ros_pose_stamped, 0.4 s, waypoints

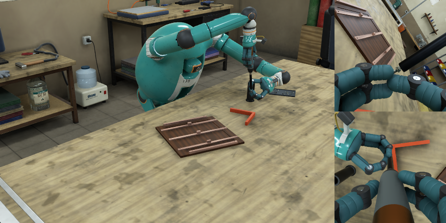R 568 -50 282, 4 14 -99, 22 -97 -13, 21, tips 0 -20 145, 12 17 146, -12 19 146. L 567 -30 127, -21 -97 -14, -63 2 77, 0, tips 0 5 129, 12 -5 130, -12 -4 130. Base. Camera 1552 -1543 813, -66 63 -41, 69 72 -1
right_pose: {position: {x: 0.5682, y: -0.0499, z: 0.2825}, orientation: {x: -0.991, y: -0.111, z: -0.026, w: 0.066}}
right_gripper: {position: 0.0208}
right_thumb: {thumb_x: 0.0000, thumb_y: -0.0199, thumb_z: 0.1449}
right_index: {index_x: 0.0115, index_y: 0.0174, index_z: 0.1458}
right_middle: {middle_x: -0.0115, middle_y: 0.0186, middle_z: 0.1459}
left_pose: {position: {x: 0.5672, y: -0.0300, z: 0.1274}, orientation: {x: 0.683, y: -0.325, z: 0.148, w: 0.637}}
left_gripper: {position: 0.0000}
left_thumb: {thumb_x: 0.0000, thumb_y: 0.0052, thumb_z: 0.1288}
left_index: {index_x: 0.0115, index_y: -0.0048, index_z: 0.1300}
left_middle: {middle_x: -0.0115, middle_y: -0.0044, middle_z: 0.1303}
base: {forward: 0.0000, left: 0.0000, turn_left: 0.000}

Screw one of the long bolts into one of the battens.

right_pose: {position: {x: 0.5678, y: -0.0502, z: 0.2833}, orientation: {x: -0.991, y: -0.111, z: -0.026, w: 0.066}}
right_gripper: {position: 0.0060}
right_thumb: {thumb_x: 0.0000, thumb_y: -0.0042, thumb_z: 0.1389}
right_index: {index_x: 0.0115, index_y: 0.0072, index_z: 0.1416}
right_middle: {middle_x: -0.0115, middle_y: 0.0055, middle_z: 0.1409}
left_pose: {position: {x: 0.5659, y: -0.0320, z: 0.1298}, orientation: {x: 0.683, y: -0.325, z: 0.148, w: 0.637}}
left_thumb: {thumb_x: 0.0000, thumb_y: 0.0049, thumb_z: 0.1277}
left_index: {index_x: 0.0115, index_y: -0.0036, index_z: 0.1288}
left_middle: {middle_x: -0.0115, middle_y: -0.0038, middle_z: 0.1296}
base: {forward: 0.0001, left: -0.0002, turn_left: 0.000}
